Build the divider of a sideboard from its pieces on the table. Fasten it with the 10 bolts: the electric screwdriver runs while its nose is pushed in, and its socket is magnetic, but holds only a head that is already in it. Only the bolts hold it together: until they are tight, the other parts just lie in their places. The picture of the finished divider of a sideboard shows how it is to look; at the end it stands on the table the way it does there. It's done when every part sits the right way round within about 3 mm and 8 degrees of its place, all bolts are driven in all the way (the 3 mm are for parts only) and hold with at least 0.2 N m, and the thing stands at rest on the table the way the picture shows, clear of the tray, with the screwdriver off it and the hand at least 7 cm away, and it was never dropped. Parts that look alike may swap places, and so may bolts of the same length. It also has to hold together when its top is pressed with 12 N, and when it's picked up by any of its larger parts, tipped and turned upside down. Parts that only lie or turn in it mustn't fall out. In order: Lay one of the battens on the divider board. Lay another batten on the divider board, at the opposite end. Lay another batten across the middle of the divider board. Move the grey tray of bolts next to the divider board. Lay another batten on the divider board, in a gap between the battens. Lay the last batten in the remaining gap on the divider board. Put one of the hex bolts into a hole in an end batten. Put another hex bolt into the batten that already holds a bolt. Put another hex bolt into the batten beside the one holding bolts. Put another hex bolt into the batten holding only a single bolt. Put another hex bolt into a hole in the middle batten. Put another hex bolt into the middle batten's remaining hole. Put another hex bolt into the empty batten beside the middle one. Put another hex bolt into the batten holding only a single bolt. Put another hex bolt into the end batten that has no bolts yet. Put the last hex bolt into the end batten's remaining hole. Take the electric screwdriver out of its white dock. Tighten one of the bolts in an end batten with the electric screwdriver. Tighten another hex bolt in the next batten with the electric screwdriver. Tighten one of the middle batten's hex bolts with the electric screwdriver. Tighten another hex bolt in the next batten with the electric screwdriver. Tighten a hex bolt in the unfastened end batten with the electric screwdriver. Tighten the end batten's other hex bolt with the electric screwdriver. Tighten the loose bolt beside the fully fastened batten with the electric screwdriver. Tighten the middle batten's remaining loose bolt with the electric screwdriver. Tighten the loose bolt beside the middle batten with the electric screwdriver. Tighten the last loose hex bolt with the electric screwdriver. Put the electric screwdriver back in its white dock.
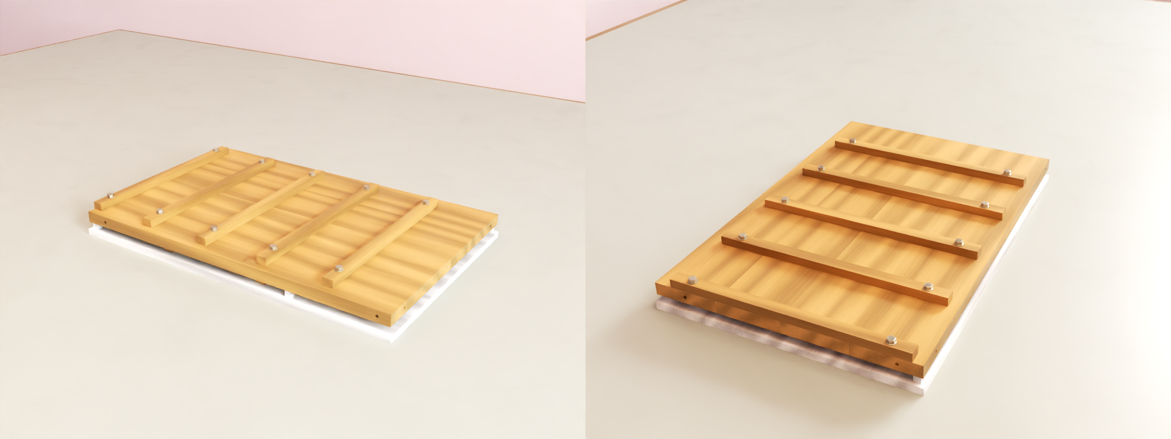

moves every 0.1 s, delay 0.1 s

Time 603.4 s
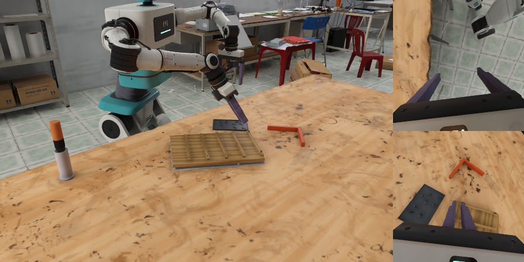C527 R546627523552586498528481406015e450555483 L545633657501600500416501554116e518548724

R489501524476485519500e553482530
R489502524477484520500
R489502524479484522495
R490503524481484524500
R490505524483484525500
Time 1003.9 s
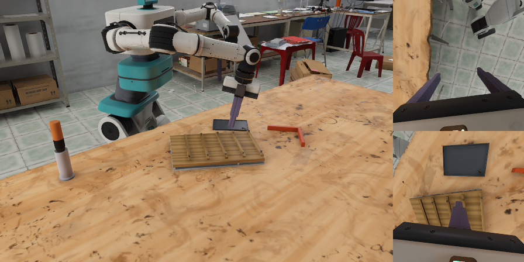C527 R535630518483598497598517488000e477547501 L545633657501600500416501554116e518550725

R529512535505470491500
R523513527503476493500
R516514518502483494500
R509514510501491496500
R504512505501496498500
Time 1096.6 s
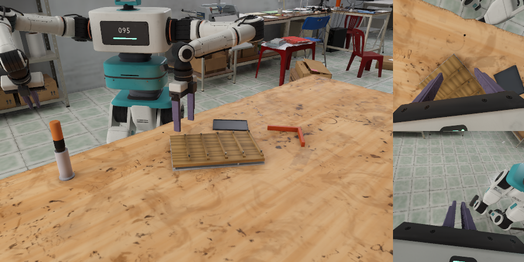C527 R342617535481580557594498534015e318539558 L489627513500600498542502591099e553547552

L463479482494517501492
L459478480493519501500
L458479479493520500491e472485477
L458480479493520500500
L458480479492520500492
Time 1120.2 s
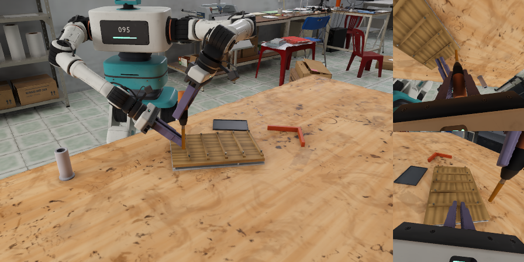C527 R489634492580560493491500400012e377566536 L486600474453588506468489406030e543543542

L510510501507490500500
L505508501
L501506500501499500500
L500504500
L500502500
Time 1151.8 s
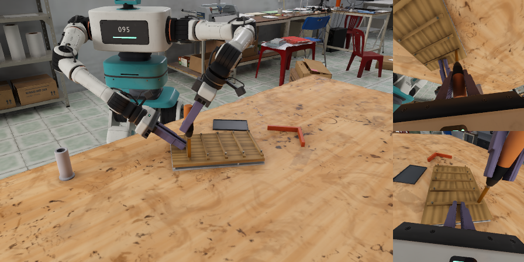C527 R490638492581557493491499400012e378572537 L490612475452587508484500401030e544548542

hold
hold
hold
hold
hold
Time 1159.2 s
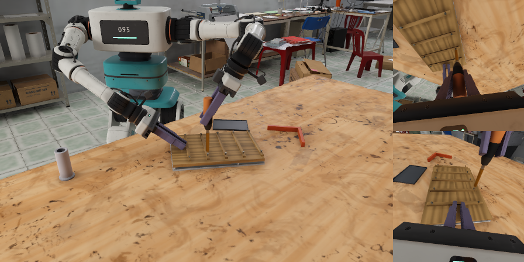C527 R490638491582557493491499400012e378572537 L505606476451587499502500400030e552547551

hold
hold
hold
hold
hold
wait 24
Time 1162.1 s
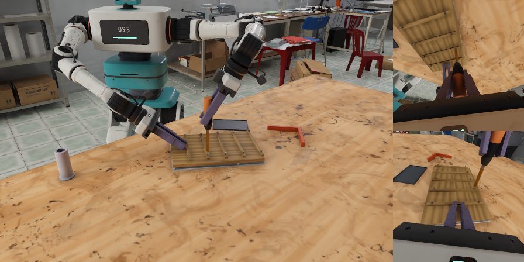C527 R490638491582557493491499400012e378572537 L505606476451587499502500400030e552547551

hold
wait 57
L501502499
L501504499
L501505499
L501506499
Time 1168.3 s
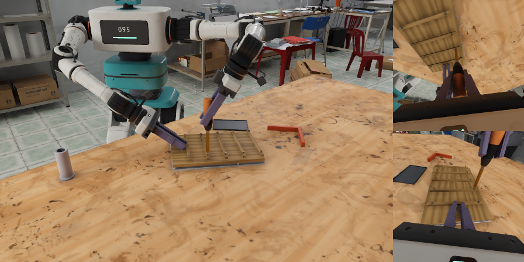C527 R490638491582557493491499400012e378572537 L505607476451587499502500400030e552548551

L501506499e499497500
L501505499
L500502499
L501503499
hold
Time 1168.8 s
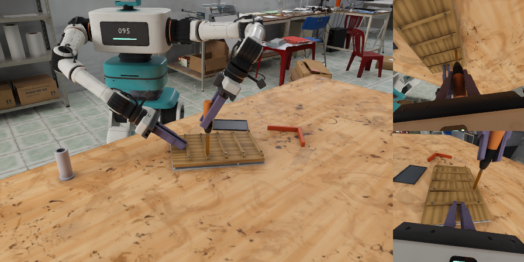C527 R490638491582557493491499400012e378572537 L505609476451587499502500400030e552547551

hold
hold
hold
hold
hold
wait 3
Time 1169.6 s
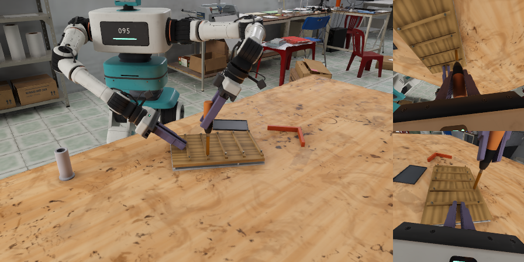C527 R490638491582557493491499400012e378572537 L506609476450587499502500400030e552547551

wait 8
L500502499
L500503499
L500505499
L501506498
L501508499501500500500
L501509499
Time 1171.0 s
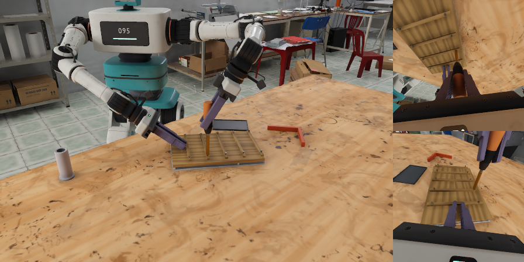C527 R490638492582557493491499400012e378572537 L506610476451587499502500400030e552547551

L501509499
L501509499
L501509499
hold
L501509499
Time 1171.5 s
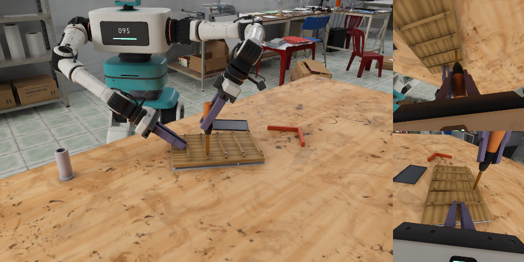C527 R490638492582557493491499400012e378572537 L506610476451587499502500400030e551548551

L501510499
hold
hold
hold
hold
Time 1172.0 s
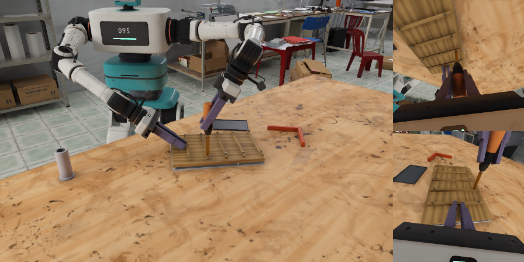C527 R490638492582557493491499400012e378572537 L506610476451587499502500400030e551548551

hold
hold
hold
hold
L501509499
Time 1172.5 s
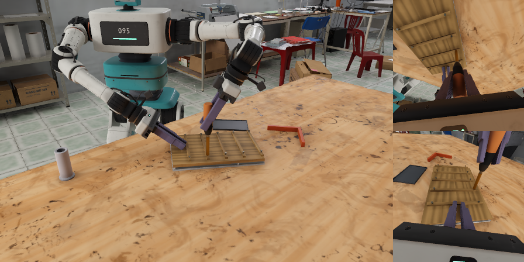C527 R490638492582557493491499400012e378572537 L505611476451587499502500400030e551548551

hold
L501509499
hold
L501510499
hold
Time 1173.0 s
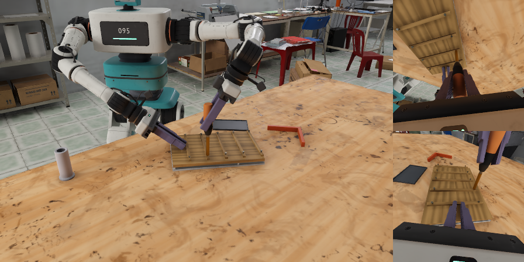C527 R490638492581557493491499400012e378572537 L506611476451587499502500400030e551548551

hold
hold
hold
hold
hold
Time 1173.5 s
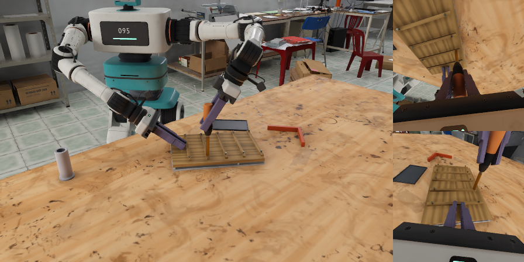C527 R490638492581557493491499400012e378572537 L505611476451587499502500400030e551548551

hold
hold
L501509499
hold
hold
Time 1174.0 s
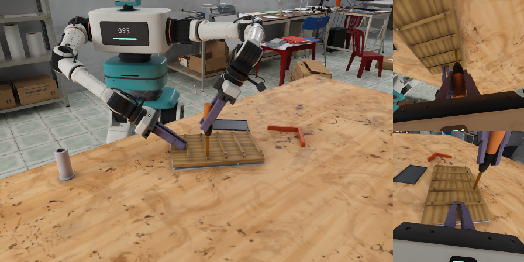C527 R490638492581557493491499400012e378572537 L505611476451587499502500400030e551548551

hold
L501509499
hold
hold
L501509500
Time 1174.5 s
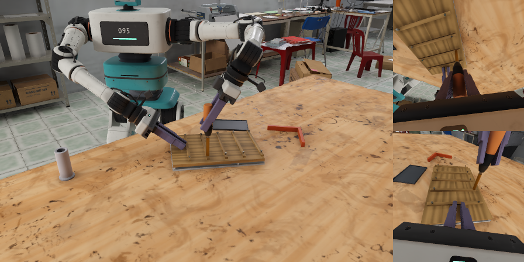C527 R490638492581558493491499400012e378572537 L506611476451587499502500400030e551548551

hold
L501509499
hold
L501509499
hold
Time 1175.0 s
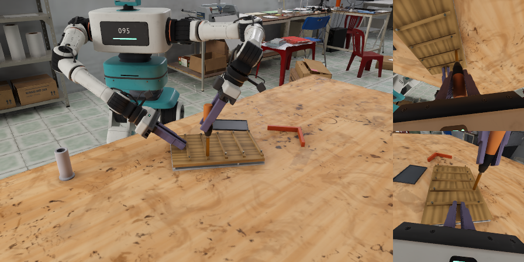C527 R490638492581557493491499400012e378572537 L506612476451587499502500400030e551548551

hold
hold
hold
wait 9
L500509499500499500500
L500508499500498500500
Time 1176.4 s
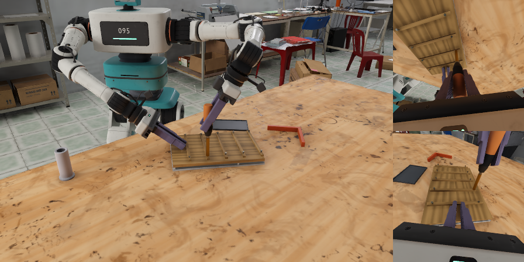C527 R490638492581557493491499400012e378572537 L506612476451587499502500400030e551548551

L501506499500498500500
L501505499501498500500
L501503499501498500500
L500501499
L501500500
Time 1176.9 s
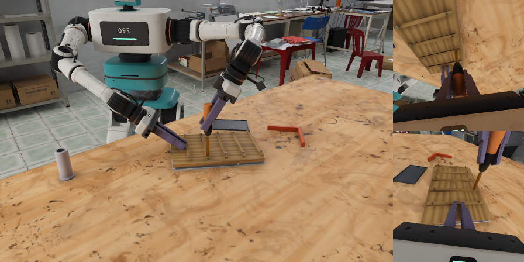C527 R490638492581557493491499400012e378572537 L505611476451587497506500400030e552548552

L501498499
L501494499
L504490499500499500500
L508489500500498500500
L517491500500496500500
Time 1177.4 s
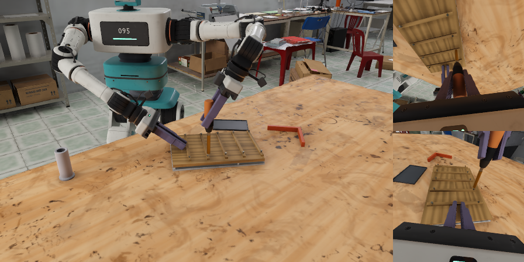C527 R490638492582557493491499400012e378572537 L507608476451587497507500400030e553547553

L526493500500494500500
L528497501501494500500
L526501501501494500500
L519503500500495500500
L511504500
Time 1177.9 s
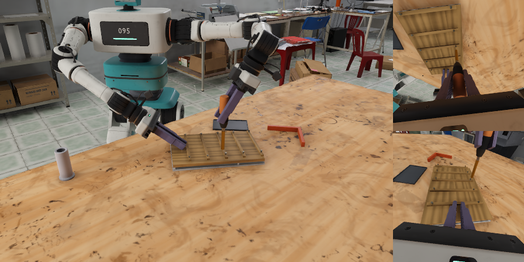C527 R490638492582557493491499400012e378572537 L518605477451587493517501401030e556548558

L504503499
hold
hold
hold
hold
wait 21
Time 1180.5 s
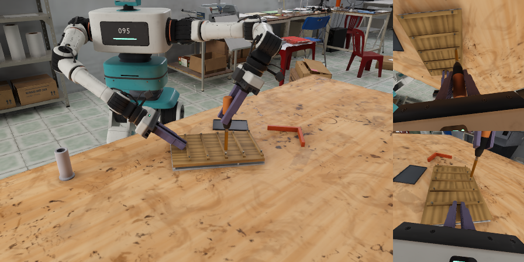C527 R490638492582557493491499400012e378572537 L521606477452587491519500402030e557549559

hold
hold
hold
hold
hold
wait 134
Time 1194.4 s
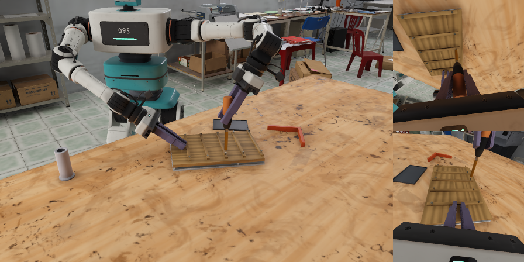C527 R490638492582557493491499400012e378572537 L521606477452587491519500402030e557549559

hold
hold
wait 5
L501502499
L501503499
L501504499
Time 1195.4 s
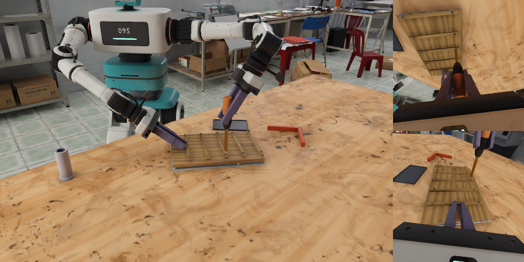C527 R490638492582557493491499400012e378572537 L521606478452587491519500402030e557549559

L500506499
L500507499
L500506499
L501504499
L501503498
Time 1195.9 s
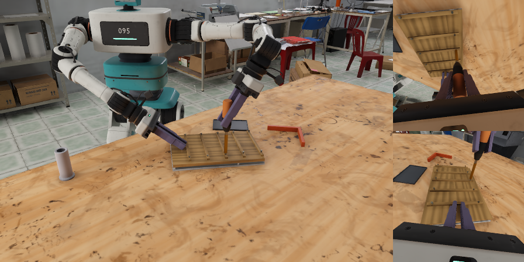C527 R490638492582557493491499400012e378572537 L521609477452587491519500402030e557549559

hold
L501504499
hold
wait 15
L503503498
hold
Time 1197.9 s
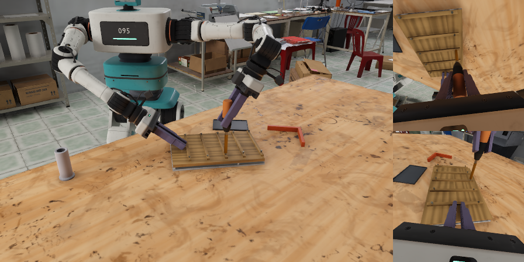C527 R490638492582557493491499400012e378572537 L521609477452587491519500402030e557549559

hold
hold
L500503499
L499503500
L499503501
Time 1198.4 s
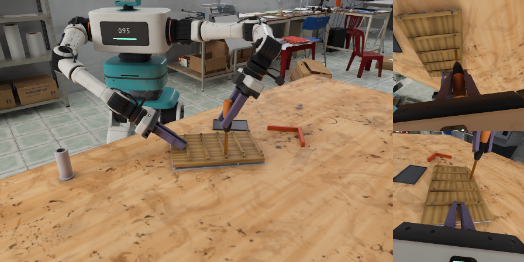C527 R490638492582557493491499400012e378572537 L521609477451587491519501402030e557549559

L499503501
L500503500
L500503499
L500503497
L499503496
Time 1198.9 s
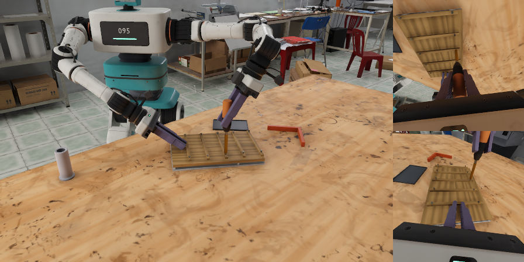C527 R490638492582557493491499400012e378572537 L521609478452587491519500402030e557549559

hold
L499503497
L501503499
hold
L501503500
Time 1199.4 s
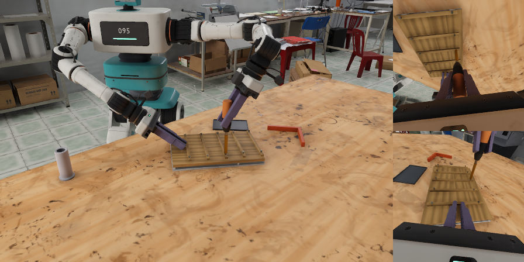C527 R490638492582557493491499400012e378572537 L521609477452587491519501402030e556549558

hold
L501503499
hold
hold
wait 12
L502503500
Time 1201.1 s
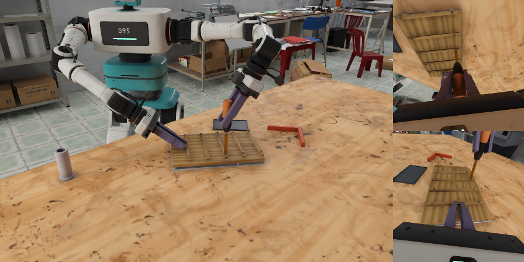C527 R490638492582557493491499400012e378572537 L521609477452587491519500402030e557549559

L503503501
hold
L501503500
L499503499
L498503498
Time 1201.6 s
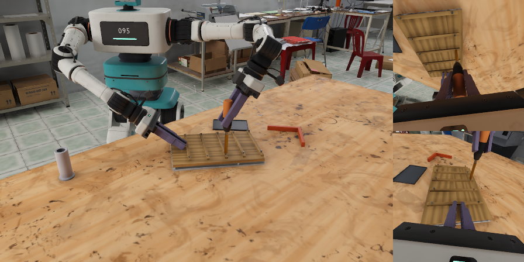C527 R490638492582557493491499400012e378572537 L521609478451587490519500402030e557550560

L498503498
L498503499
L499503499
L501503499
L502503498
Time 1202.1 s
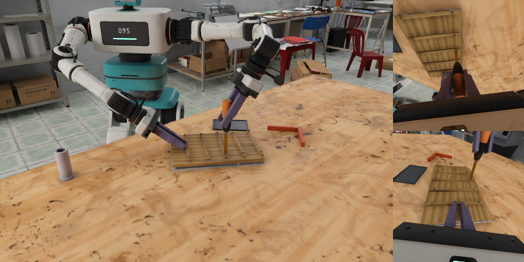C527 R490638492582557493491499400012e378572537 L521609477452587491519500402030e557549559

L502503497
L501503496
hold
L501503498
L500503500
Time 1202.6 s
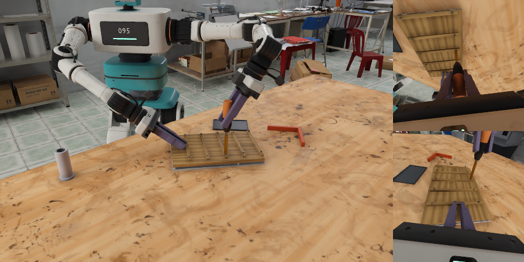C527 R490638492582557493491499400012e378572537 L521609477451587492519501402030e556549558

hold
hold
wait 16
L500504499
L500505499
L500506499
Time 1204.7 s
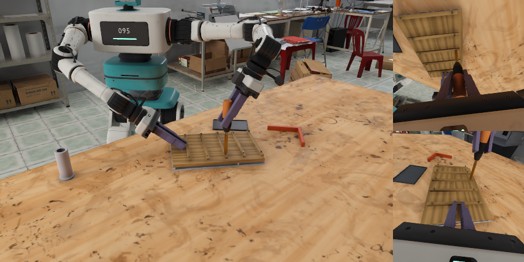C527 R490638492582557493491499400012e378572537 L521609477452587491519500402030e557550559

L501507499
L501508499
hold
hold
L500506499
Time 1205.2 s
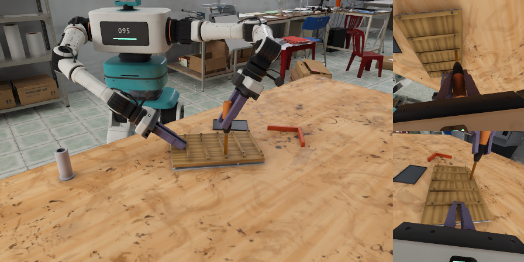C527 R490638492582557493491499400012e378572537 L521610477452587491519500402030e557550559

hold
hold
hold
hold
hold
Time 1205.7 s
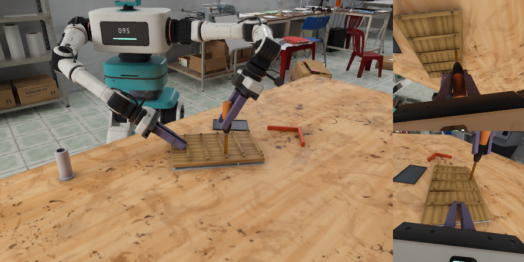C527 R490638492582557493491499400012e378572537 L521610477452587491519500402030e557550559

hold
hold
L501506499
L501507499
L501509498
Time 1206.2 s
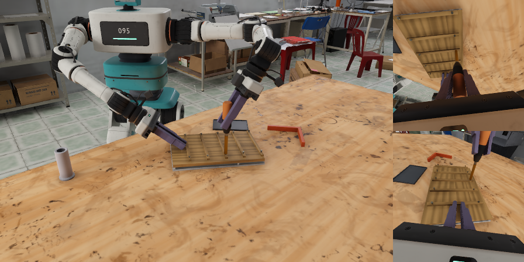C527 R490638492582557493491499400012e378572537 L521610477452587491519500402030e557550559

L500509498
hold
L500509499
hold
hold
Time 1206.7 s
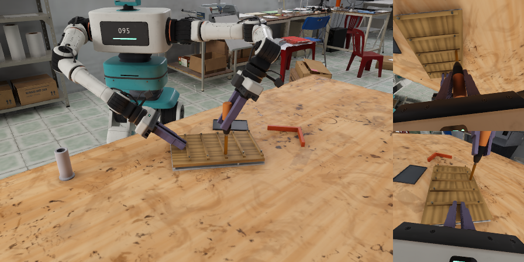C527 R490638492582557493491499400012e378572537 L521611477452587491519500402030e557550559

L501509499
hold
hold
L501510498
hold
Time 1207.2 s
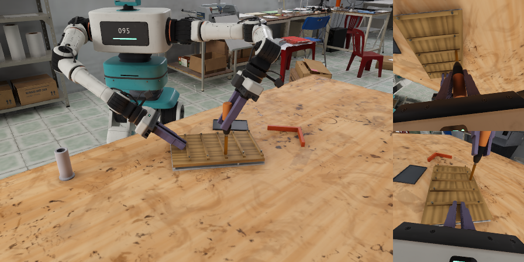C527 R490638492582557493491499400012e378572537 L521611477452587491519500402030e557550559

hold
hold
L500509499
hold
hold
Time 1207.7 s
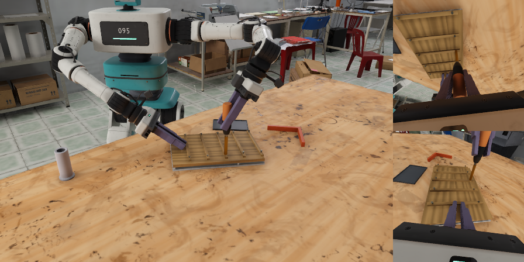C527 R490638492581557493491499400012e378572537 L521611477452587491519500402030e557550558

hold
L500509499
hold
hold
L501509499
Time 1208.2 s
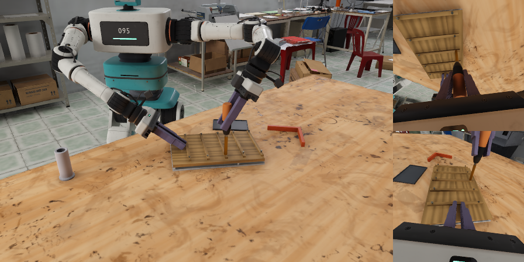C527 R490638492581558493491499400012e378572537 L521611477452587491519500402030e557550559

hold
hold
hold
hold
hold
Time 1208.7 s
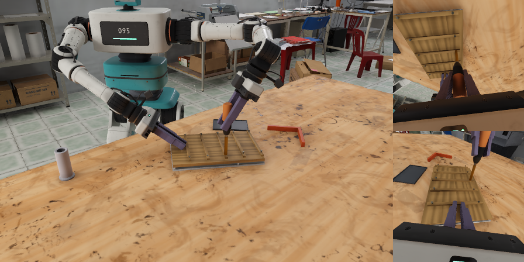C527 R490638492581557493491499400012e378572537 L521612477452587491519500402030e557550559

hold
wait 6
L500508499501499500500
hold
L500507499500498500500
L501506499500498501500
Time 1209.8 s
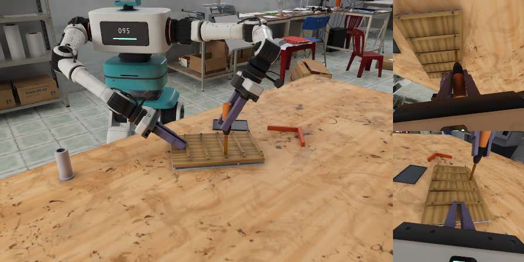C527 R490638492581557493491499400012e378572537 L521612477452587491520500402030e557550559

L501504498501498501500
L500502498501498500500
L500501499
L500499499
L500497499
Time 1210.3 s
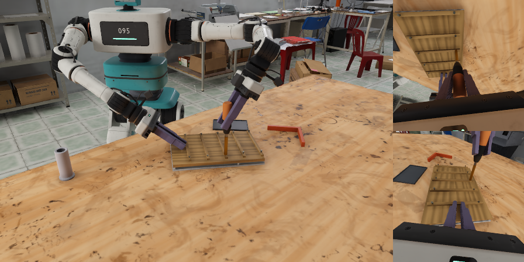C527 R490638492582557493491499400012e378572537 L521611477452587489523500403030e558550560

L500493499
L504489499
L510488499
L519491500500501501500e500495500
L527495501500502501500
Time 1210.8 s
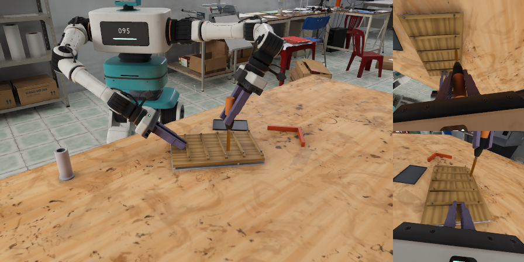C527 R490638492582557493491499400012e378572537 L523607477452587489523501403030e558550560

L528499501500503500500
L525502502
L518503502
L511504501
hold
